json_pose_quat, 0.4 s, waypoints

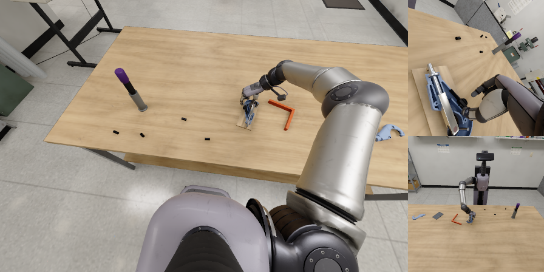R 565 -134 51, 1 0 -100, -12 99 0, 18, tips 12 16 105, 13 55 105, 6 38 53, -9 36 47. Base. Head 8 64. Camera 113 7 575, 43 6 -90, 14 -99 0
{"arm": {"position": [0.565, -0.134, 0.051], "rotation": [0.004, -0.060, 0.998, 0.002], "gripper": 0.018, "thumb": [0.012, 0.016, 0.105], "index": [0.013, 0.055, 0.105], "middle": [0.006, 0.038, 0.053], "ring": [-0.009, 0.036, 0.047]}, "base": [0.000, 0.000, 0.000], "head": [0.138, 1.117]}

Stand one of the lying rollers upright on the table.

{"arm": {"position": [0.566, -0.133, 0.130], "gripper": 0.013, "thumb": [0.013, 0.022, 0.105], "index": [0.013, 0.057, 0.106], "middle": [0.006, 0.037, 0.061], "ring": [-0.009, 0.034, 0.056]}}
